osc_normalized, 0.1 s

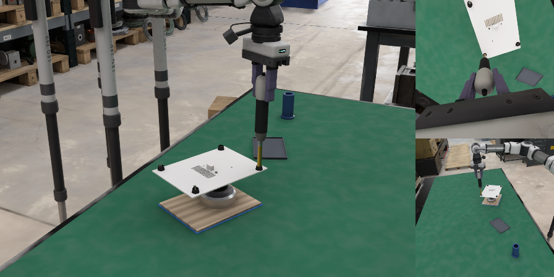R 737 -384 284, 0 -5 -100, -87 50 -3, 35. Base. Camera 1157 -1436 670, -43 81 -40, 88 47 -1

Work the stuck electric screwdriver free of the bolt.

[0.000, 0.000, 0.000, 0.000, 0.000, 0.000, 0.55, 0.000, 0.000, 0.000]
